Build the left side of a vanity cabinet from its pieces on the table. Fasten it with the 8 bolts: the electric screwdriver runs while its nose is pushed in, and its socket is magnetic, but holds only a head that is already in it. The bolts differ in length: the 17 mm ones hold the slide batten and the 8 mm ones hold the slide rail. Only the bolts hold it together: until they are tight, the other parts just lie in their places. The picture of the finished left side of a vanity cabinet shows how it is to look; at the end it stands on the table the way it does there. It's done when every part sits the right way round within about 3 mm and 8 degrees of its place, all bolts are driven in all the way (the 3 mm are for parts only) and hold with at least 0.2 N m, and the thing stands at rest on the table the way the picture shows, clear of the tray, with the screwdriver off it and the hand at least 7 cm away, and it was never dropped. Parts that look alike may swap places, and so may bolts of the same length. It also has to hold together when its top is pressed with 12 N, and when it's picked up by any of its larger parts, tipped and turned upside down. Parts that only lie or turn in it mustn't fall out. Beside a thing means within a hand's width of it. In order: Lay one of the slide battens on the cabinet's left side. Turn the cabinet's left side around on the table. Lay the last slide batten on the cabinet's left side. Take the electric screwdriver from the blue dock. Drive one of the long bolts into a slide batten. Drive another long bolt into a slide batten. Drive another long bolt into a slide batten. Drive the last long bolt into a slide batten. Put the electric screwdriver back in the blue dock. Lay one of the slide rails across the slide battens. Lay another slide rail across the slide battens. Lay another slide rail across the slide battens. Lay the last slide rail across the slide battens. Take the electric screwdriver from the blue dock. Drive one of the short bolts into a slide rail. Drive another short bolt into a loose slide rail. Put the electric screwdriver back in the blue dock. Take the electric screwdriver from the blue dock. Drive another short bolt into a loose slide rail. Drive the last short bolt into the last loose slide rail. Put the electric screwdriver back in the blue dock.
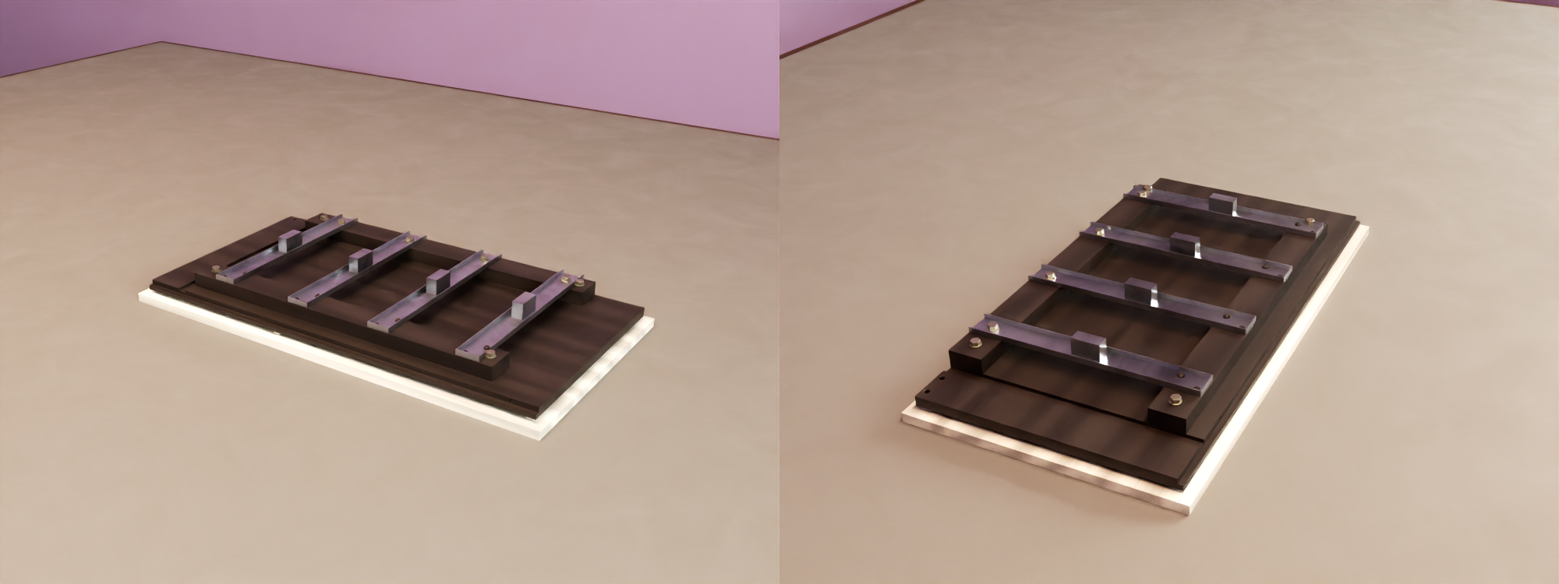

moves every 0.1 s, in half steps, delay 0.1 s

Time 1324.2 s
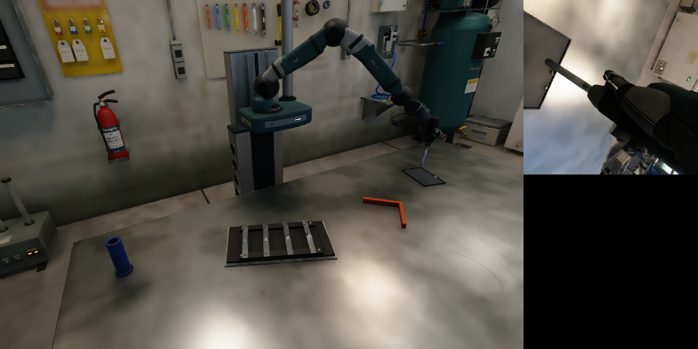C528 R672610511542551425566540564000t565596578i521539578m506535571e570510550

R498516504
hold
R500498503501500501500
R500498503
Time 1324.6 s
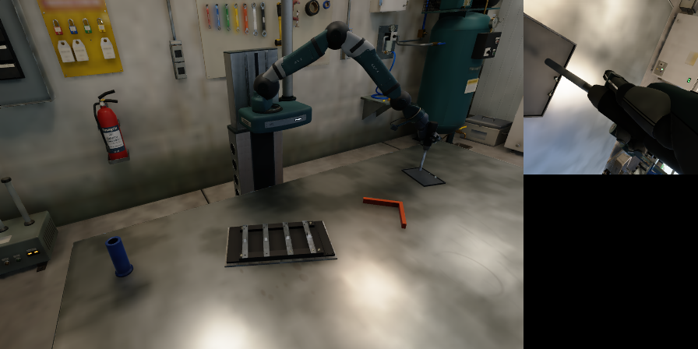C528 R671612512542552425566540564000t565596578i521539578m506535571e571511550

hold
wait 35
R514496498503502497500
R531496493502502493500
R534500493502502493500
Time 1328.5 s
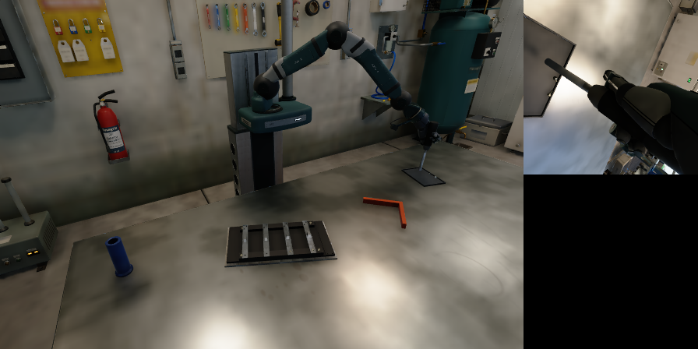C528 R675612511542551425567538564000t565596578i521539578m506535571e572513549

R526506495502502493500
R514508500
R504512502
R503512503
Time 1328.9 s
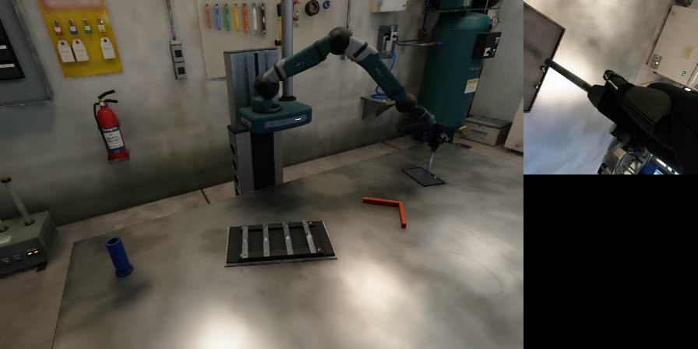C528 R678614510543550425569535563000t565596578i521538578m506535571e574516549

R501510501
R500506503
Ri500499493
R499504501
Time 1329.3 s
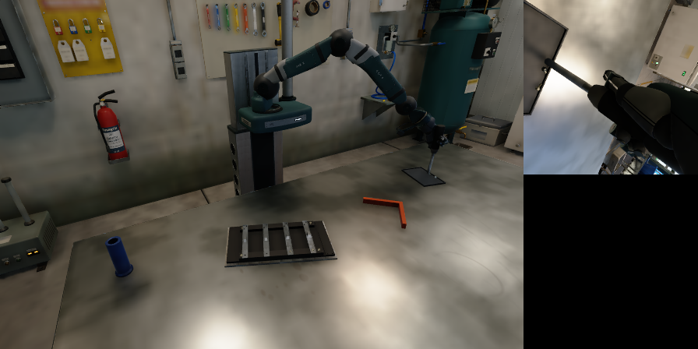C528 R679615510543550425569535563000t565596578i521538578m506534571e575518549

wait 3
Ri500499493
hold
hold
Rm500502491
hold
hold
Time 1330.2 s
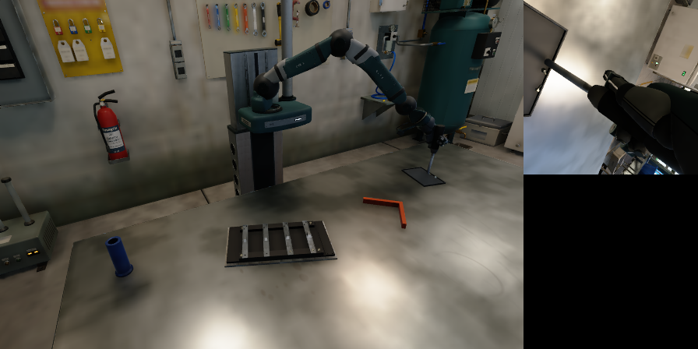C528 R679615510543550425569535563000t565596579i521538578m506534571e575518549

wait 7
Ri500499493
hold
hold
Rm499502491
hold
hold
hold
hold
hold
R499494499
R499484496
R504480493
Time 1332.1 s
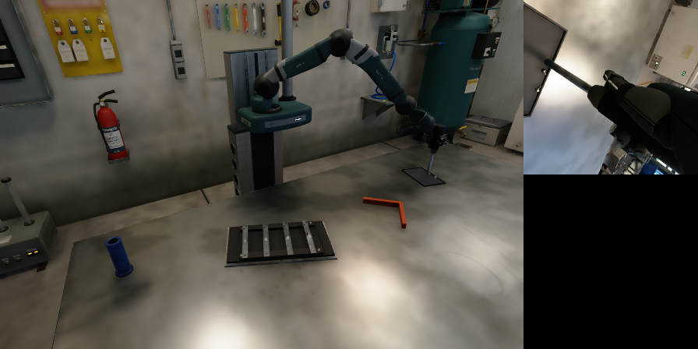C528 R679614510543550425569535563000t565596579i521538578m505534571e574517549

R510490496
R510502499503500500500
R506506500
R499500499
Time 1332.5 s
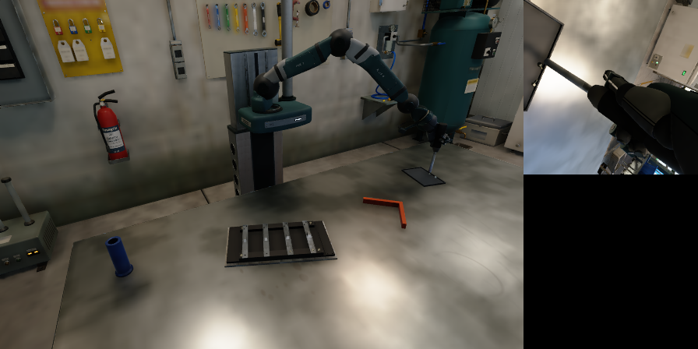C528 R680614509542551425569535563000t565596579i521538578m505534571e575518548

R492498494500502500500
R490500493
R492504491
R493504490500502500500
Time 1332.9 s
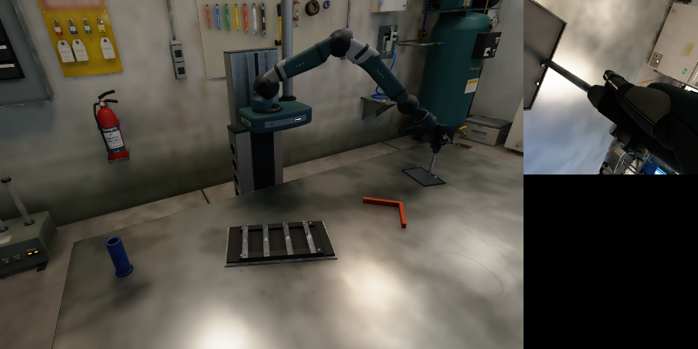C528 R679614507542550425570535562000t565596579i521538578m505534571e574518548

R493500487
R495498488501502501500
R495498491503502500500
R497500494
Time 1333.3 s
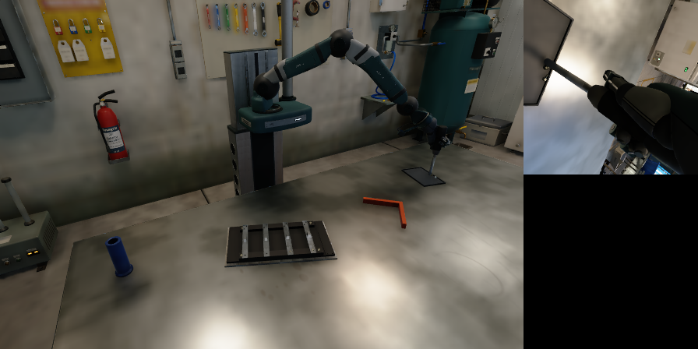C528 R678615505541551424571535561000t565596579i521538578m505534571e574518546

R500498494
R499496496501500501500
R499492499
R498486504
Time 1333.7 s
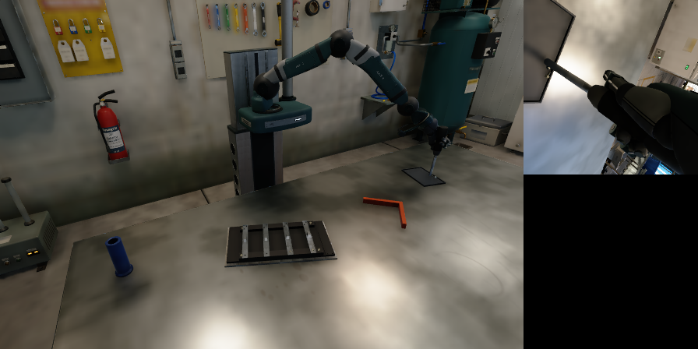C528 R677615503540551424571535561000t565596579i521538578m505534571e574518546

R495476510
R488478519500498500500
R478490529500496500500
R481498526
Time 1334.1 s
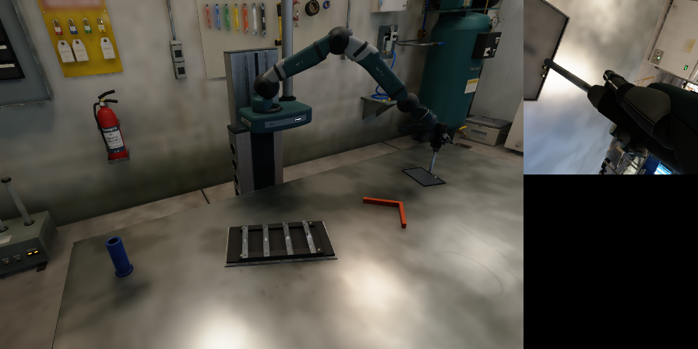C528 R676611506541550424571535561000t565596579i521538578m505534571e572513548

hold
hold
hold
hold
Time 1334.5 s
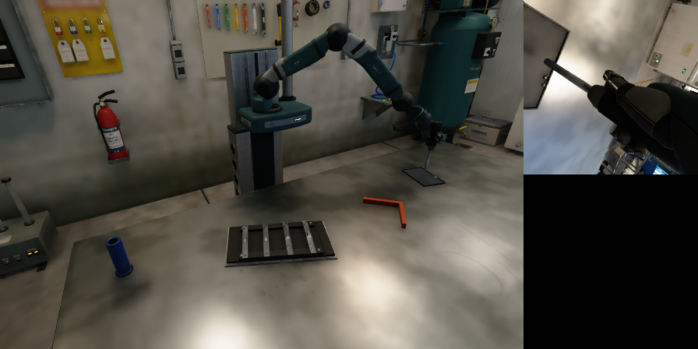C528 R674611508542550424570535562000t565596579i521538578m505534571e571512548

hold
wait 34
R507498490
R516498477501504499500
R524502473
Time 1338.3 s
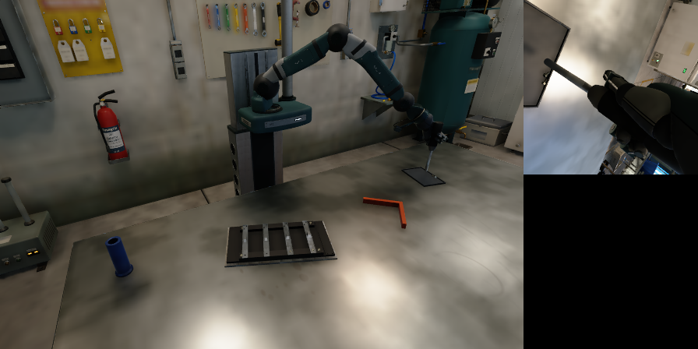C528 R676611506541550424571535561000t565596579i521538578m505534571e572514547

R522504477
R516506488500500500500
R507510496
R500510500
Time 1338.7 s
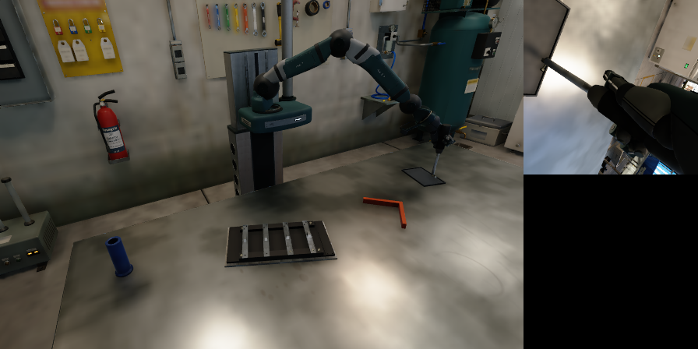C528 R679613502540550423572535560000t565596579i521538578m505534571e574518546

R499506501
R498502510
R496500520
R495500527501496501500
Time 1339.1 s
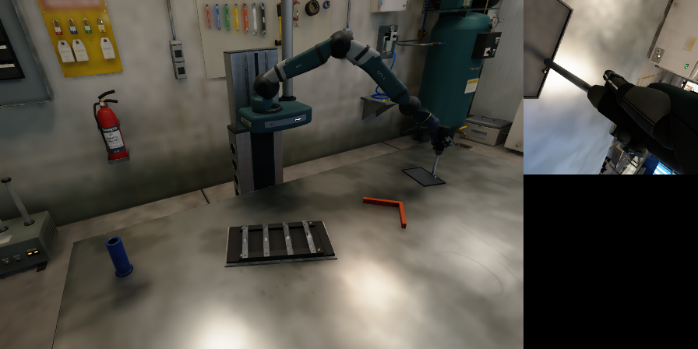C528 R679614504541550424571535561000t565596579i521538578m505534571e574518546

R493500531500496500500
R493500531500496500500
R492500529501496501500i500499492
R493500531501496501500
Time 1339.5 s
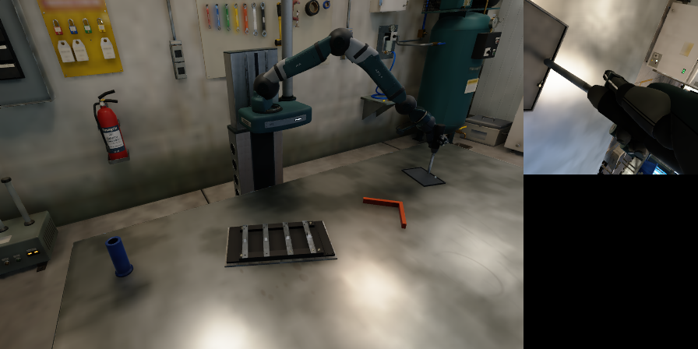C528 R677614510543550425569535563000t565596579i521538578m505534571e574516549

R493498531500496500500
R493498531500496500500
R493496531500496500500m500503490
R493496531500496500500
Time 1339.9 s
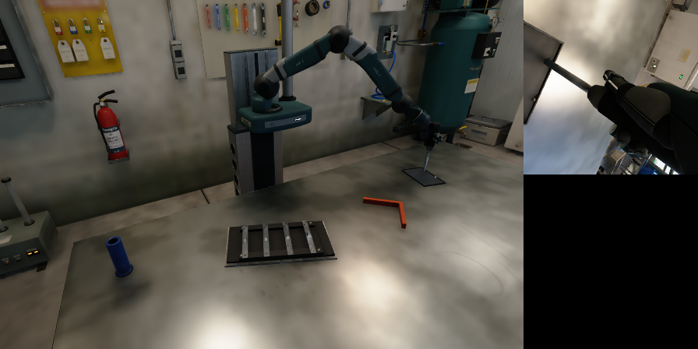C528 R676614516545550426567535565000t565596579i521537577m505534571e573514551

R493496531500496500500
R493496525
R495498518501498501500
R495500513
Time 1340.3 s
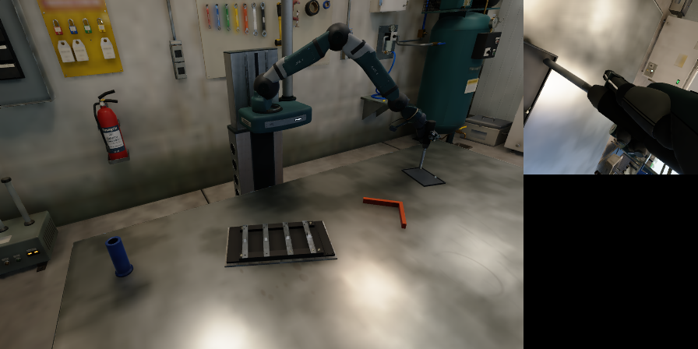C528 R675614521547550427566535567000t565596578i521537577m506534570e573512553

R497500511
R497500511500498500500
R498500510
R498498507
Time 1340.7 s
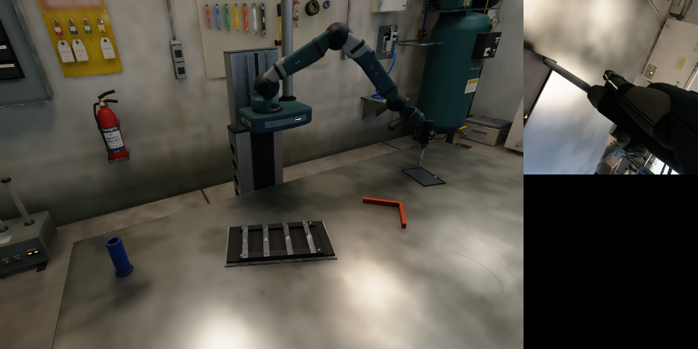C528 R675614523548550428565535567000t565596579i521537577m506534570e572512554

R500496506
R498490504
R498486504
R491484511503500500500
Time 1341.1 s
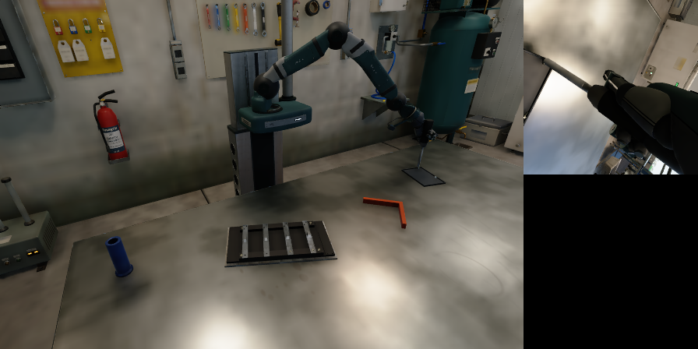C528 R674612523548550428565535567000t565596578i521537577m506534570e572511554

R482488519503498500500
R477492522
R475500520500498500500
R483502514
